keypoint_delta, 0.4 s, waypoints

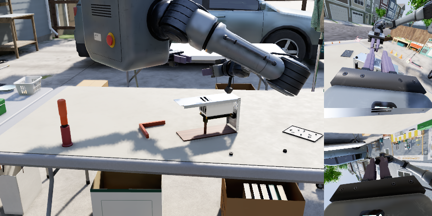R 194 363 1395, -56 29 78, -81 0 -59, 15. L 109 326 1489, 60 0 -80, -80 0 -60, 22. Base. Camera 642, -1 36 93, 100 2 0

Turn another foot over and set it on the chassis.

R451498552477442497502442514 L500500500503500503496500498 B500500500
